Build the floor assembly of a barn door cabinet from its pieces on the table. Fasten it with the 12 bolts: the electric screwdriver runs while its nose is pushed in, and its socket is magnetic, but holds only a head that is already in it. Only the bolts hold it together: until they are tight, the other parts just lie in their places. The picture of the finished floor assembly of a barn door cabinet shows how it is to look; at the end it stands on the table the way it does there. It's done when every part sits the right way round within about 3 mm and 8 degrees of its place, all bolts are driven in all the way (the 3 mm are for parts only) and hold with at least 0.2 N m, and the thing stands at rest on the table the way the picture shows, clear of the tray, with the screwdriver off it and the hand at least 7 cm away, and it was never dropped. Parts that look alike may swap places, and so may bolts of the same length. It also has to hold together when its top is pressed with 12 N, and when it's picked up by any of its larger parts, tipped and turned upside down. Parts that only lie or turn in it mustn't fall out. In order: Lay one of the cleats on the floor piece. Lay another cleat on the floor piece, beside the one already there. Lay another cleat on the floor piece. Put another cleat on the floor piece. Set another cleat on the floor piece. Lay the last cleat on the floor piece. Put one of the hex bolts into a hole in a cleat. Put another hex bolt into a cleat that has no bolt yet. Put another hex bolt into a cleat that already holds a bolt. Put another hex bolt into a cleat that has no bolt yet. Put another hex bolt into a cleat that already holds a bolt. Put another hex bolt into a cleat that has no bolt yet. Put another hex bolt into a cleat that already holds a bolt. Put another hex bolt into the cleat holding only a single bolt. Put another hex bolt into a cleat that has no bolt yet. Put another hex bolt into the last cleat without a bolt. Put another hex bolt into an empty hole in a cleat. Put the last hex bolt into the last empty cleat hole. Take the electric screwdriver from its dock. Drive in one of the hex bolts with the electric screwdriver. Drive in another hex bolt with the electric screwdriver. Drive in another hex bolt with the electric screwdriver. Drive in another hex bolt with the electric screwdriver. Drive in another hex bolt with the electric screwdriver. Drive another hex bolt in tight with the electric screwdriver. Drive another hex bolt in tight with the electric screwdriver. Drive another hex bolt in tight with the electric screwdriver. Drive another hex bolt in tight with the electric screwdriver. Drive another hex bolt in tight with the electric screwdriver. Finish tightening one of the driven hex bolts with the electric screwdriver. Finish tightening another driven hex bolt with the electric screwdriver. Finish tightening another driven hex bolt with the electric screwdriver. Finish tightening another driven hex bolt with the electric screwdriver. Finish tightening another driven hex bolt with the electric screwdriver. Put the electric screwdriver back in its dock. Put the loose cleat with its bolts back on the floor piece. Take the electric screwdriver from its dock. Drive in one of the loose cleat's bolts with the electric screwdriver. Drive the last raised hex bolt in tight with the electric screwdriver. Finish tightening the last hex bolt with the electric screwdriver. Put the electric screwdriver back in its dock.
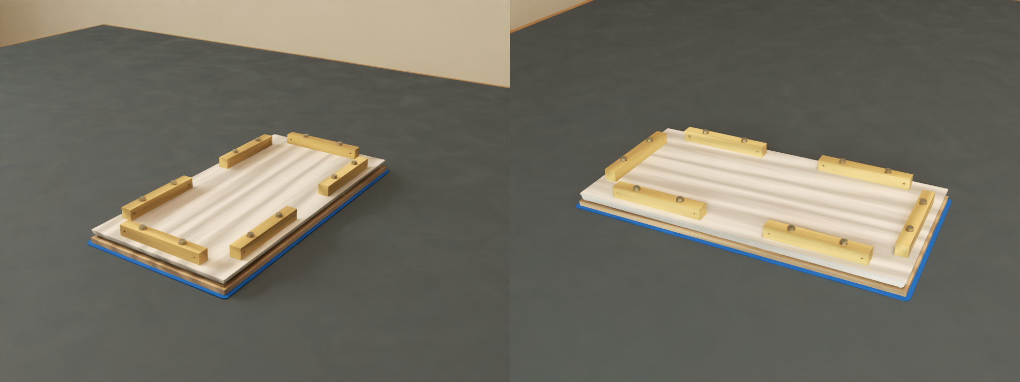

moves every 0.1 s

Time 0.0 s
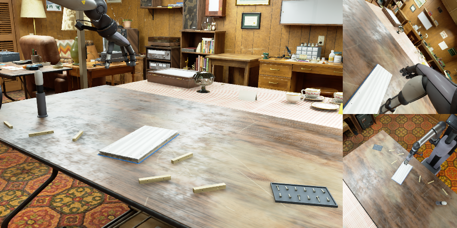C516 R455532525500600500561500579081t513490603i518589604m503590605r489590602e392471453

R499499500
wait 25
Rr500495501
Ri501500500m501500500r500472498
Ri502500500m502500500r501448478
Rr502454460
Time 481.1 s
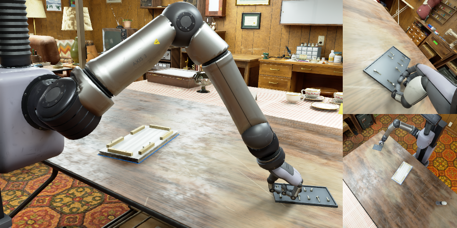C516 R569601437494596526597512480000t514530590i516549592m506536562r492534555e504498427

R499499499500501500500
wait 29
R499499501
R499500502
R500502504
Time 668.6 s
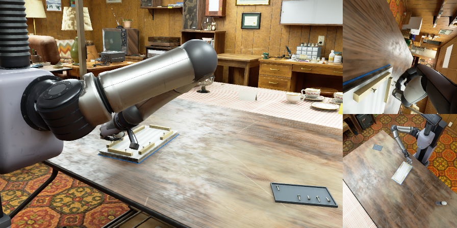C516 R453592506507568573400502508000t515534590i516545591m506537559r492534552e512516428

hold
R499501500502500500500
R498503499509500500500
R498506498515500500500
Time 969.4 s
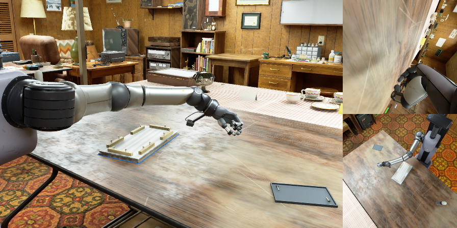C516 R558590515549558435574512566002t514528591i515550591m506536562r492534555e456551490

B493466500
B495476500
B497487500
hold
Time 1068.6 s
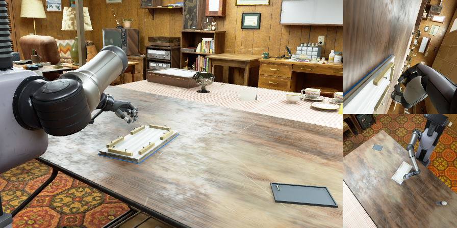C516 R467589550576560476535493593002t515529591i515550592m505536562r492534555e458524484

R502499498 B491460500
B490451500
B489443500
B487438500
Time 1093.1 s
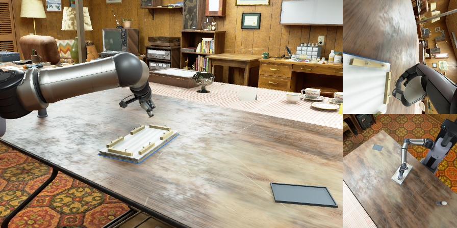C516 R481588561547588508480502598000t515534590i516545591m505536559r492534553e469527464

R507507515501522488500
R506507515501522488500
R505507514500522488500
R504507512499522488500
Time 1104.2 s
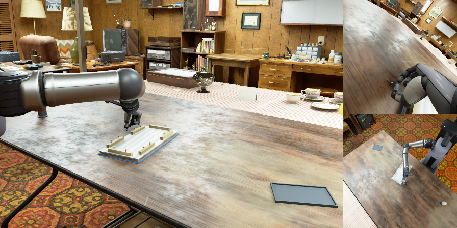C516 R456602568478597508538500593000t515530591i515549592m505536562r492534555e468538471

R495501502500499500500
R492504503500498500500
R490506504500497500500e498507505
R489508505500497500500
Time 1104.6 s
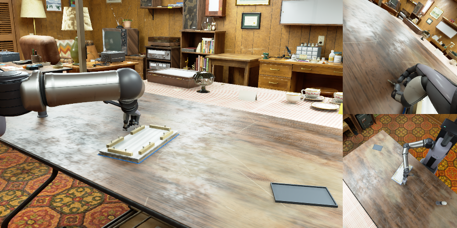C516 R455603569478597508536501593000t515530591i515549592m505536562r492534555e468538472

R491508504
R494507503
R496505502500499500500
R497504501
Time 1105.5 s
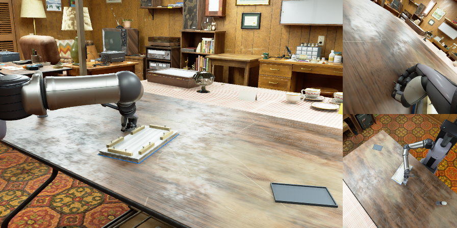C516 R452606570478597507534501594000t515532590i515547592m505536562r492534555e467540474

Ri501495499
Rt500499500i500499500
Rt500500499i500499499m500501499r500500499
Rm500501498r500500498
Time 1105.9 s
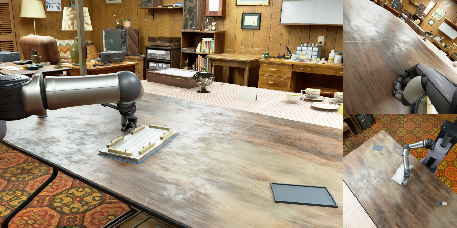C516 R452606570478597507534501594000t515533590i516545592m505536562r492534555e467540474

Rt500501499i500498499
Rr500500498
Rm500500499
hold
hold
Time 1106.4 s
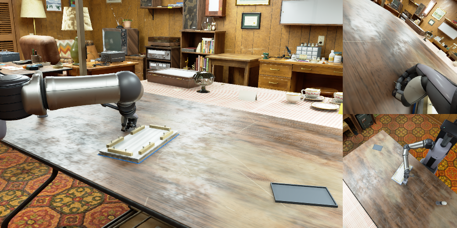C516 R452606570478597507534501594000t515533590i516544592m505537560r492534553e467540474

hold
hold
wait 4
R499498499
R499495499500500499500
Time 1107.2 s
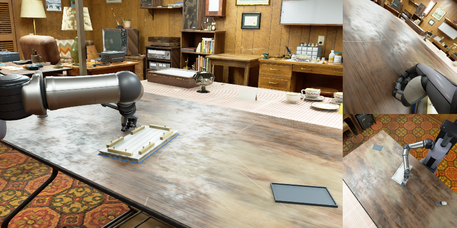C516 R452606570478597507534501594000t515533590i516544592m505537559r492534553e467540474

R500489500499500496500
R501482500498500493500
R504475501495500488500
R508470500493501483500
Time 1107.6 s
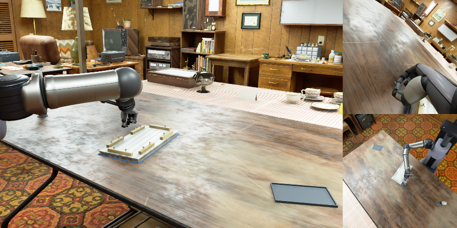C516 R453601570486599504534501594000t515533590i516544592m505537559r492534553e467538475

R515469499492501479500
R520472499491501477500
R526476498491501476500
R531482498490501476500e493487510
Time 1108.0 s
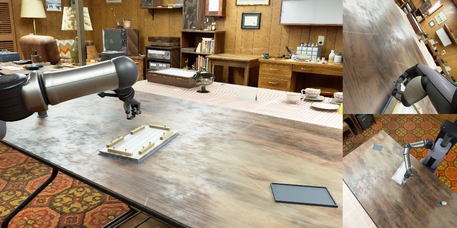C516 R461593569509599495535501594000t515533590i516544592m505537559r492534553e465531478

R534487498490501476500
R536491498490501477500
R536495498490501476500
R534498499490502476500
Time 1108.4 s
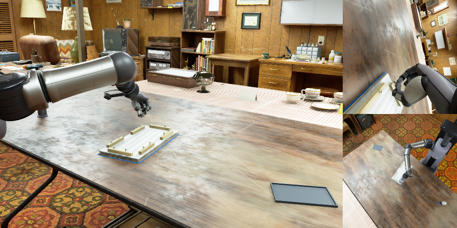C516 R473590568534593484537503593000t515533590i516544592m505537559r492534553e462528481

R530502499490502476500
R527505500490501476500
R522507499491501477500e489506519
R517508500491501478500
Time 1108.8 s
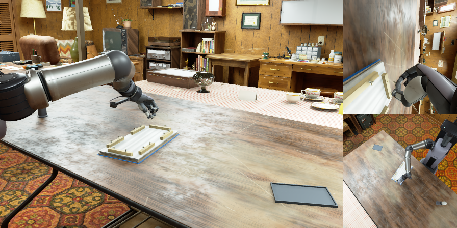C516 R483592568555579474539503592000t515533590i516544592m505537559r492534553e459528487

R510508500493501482500
R505506500494501485500
hold
hold
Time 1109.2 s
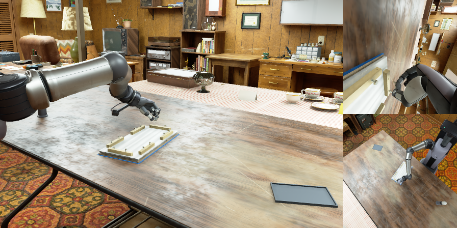C516 R485593567566568469540503591000t515533590i516544592m505537559r492534553e456530492

R499499500
R499499500500500499500
hold
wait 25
R498500500500500498500
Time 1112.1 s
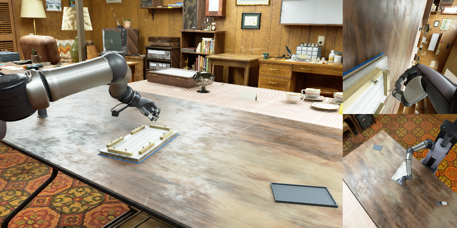C516 R485593568567568468540503591000t515533590i516544592m505537559r492534553e455530492

R498501500498501493500
R497503500497501486500
R496503501495501481500
R495503501494501478500
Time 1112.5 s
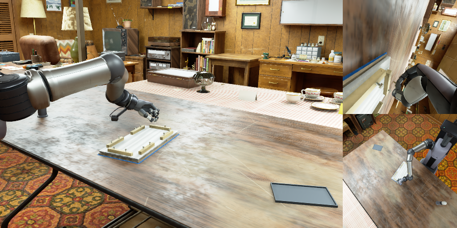C516 R485594568575557466542500591000t515533590i516544592m505537559r492534553e453531495

R495504501493501478500
R496503501494501480500e483514518
R497502501496501486500
hold
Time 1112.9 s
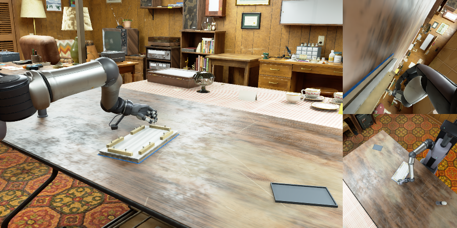C516 R485595568584539462542498590000t515533590i516544592m505537559r492534553e448534501

R498499500499500497500
hold
hold
R499499499
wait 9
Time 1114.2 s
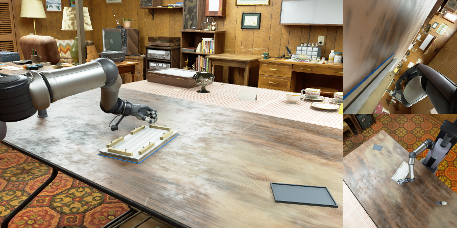C516 R485595568584538461542498591000t515533590i516544592m505537559r492534553e447535502

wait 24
R499500500
R499501500
R499502500
R499502500
hold
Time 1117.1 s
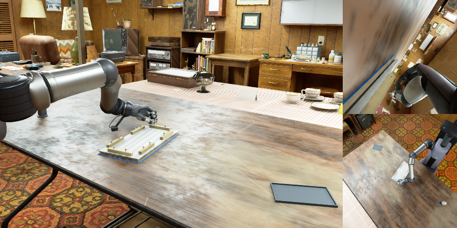C516 R485595568584538461542498591000t515533590i516544592m505537559r492534553e447535502

hold
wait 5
R499500499
R499501499
R499502499
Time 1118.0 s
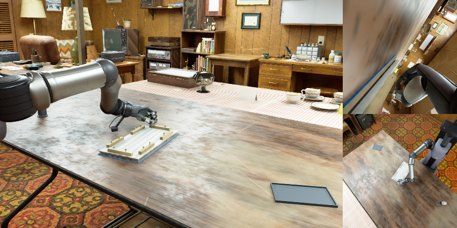C516 R485596568584538461542498591000t515533590i516544592m505537559r492534553e447536502

R499502500
R499502500
hold
R499501500
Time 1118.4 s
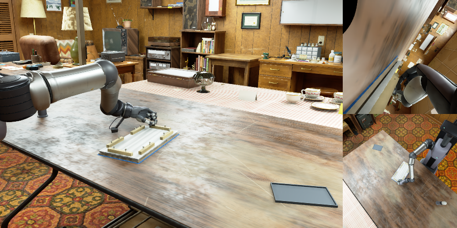C516 R485597568584538461542498591000t515533590i516544591m505537559r492534553e446536502

hold
hold
hold
hold
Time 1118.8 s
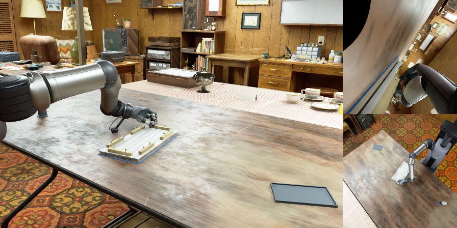C516 R485597568584538461542498591000t515533590i516544591m505537559r492534553e446537503

hold
hold
hold
hold
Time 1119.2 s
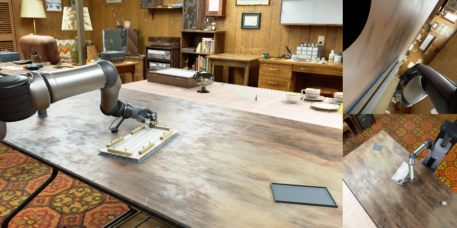C516 R485597568584538461542498591000t515533590i516544591m505537559r492534553e446537503

hold
hold
hold
hold
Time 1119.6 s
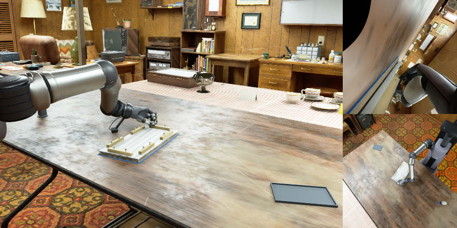C516 R485597568584538461542498591000t515533590i516544591m505537559r492534553e446537503

hold
hold
hold
hold
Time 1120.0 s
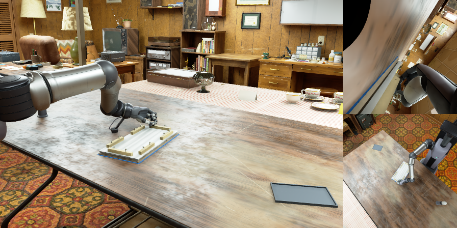C516 R485597568584538461542498591000t515533590i516544591m505537559r492534553e446537503

hold
hold
hold
hold
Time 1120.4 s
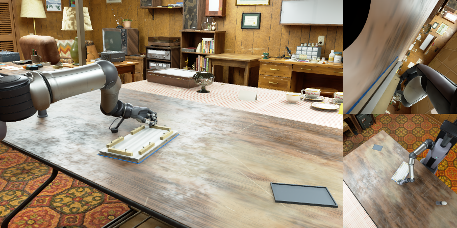C516 R485597568584538461542498591000t515533590i516544591m505537559r492534553e446537503

hold
hold
hold
hold
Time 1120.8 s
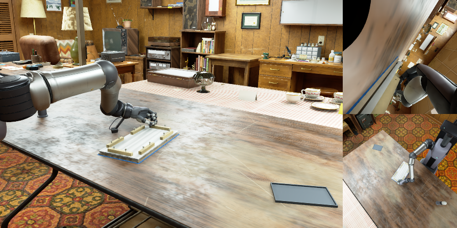C516 R485597568584538461542498591000t515533590i516544591m505537559r492534553e446537503

hold
hold
hold
hold
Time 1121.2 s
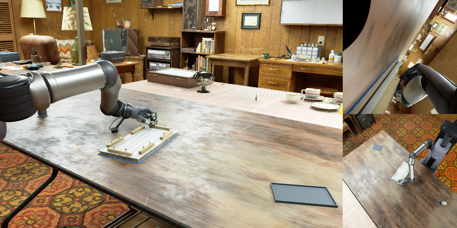C516 R485597568584538461542498591000t515533590i516544591m505537559r492534553e446537503

hold
hold
hold
hold
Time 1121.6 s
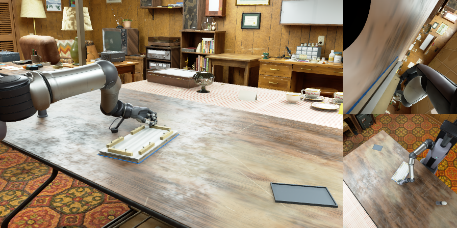C516 R485597568584538461542498591000t515533590i516544591m505537559r492534553e446537503

Rt500499500i500502500m500500501r500500501
Rt500496500i499505500m500500502r500500502
Rt500495501i499506500m500500503r500500503
hold
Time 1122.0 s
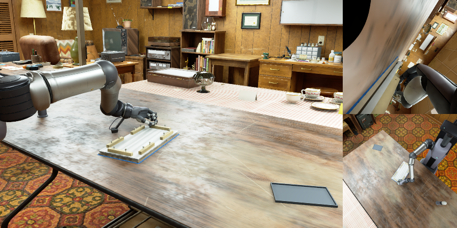C516 R485597568584538461542498591000t515531590i516547591m505537561r492534554e446537503

Ri500503500
hold
hold
hold
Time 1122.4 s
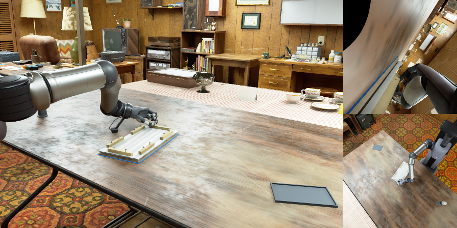C516 R485597568584538461542498591003t515528591i515551591m505537562r492534556e446537503

hold
hold
hold
hold
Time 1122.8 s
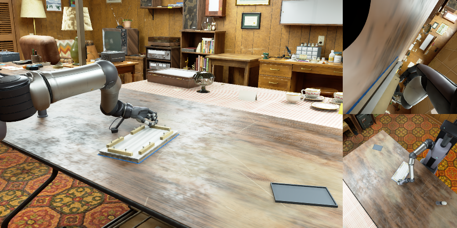C516 R485597568584538461542498591003t515528591i515551591m505537563r492534556e446537503

hold
hold
hold
hold
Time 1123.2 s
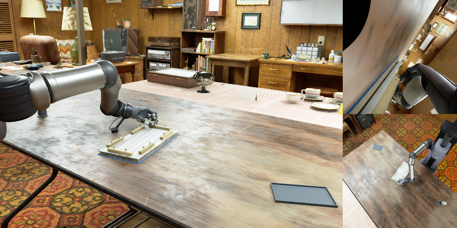C516 R485597568584538461542498591003t515528591i515551591m505537563r492534556e446537503

hold
hold
hold
hold
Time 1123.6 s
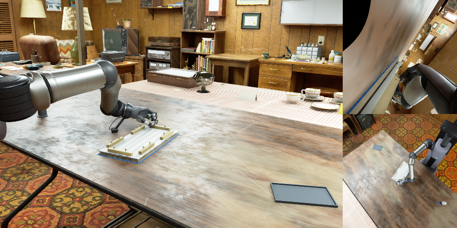C516 R485597568584538461542498591003t515528591i515551591m505537563r492534556e446537503

hold
hold
hold
hold
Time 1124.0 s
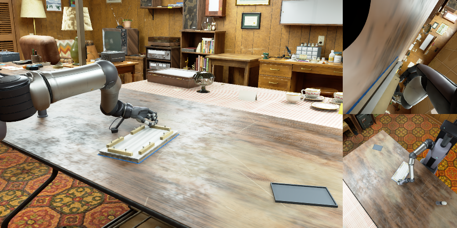C516 R485597568584538461542498591003t515528591i515551591m505537563r492534556e446537503

hold
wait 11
R498498500
R497496500501500502500
R495492501502500504500
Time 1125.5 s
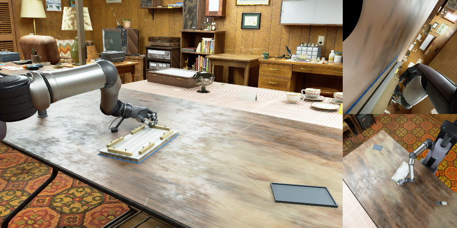C516 R484597568584538462542498591003t515528591i515551591m505537563r492534556e446536503

R494487502505500509500
R494482502507500512500
R496479501509501516500
R497477500509501518500
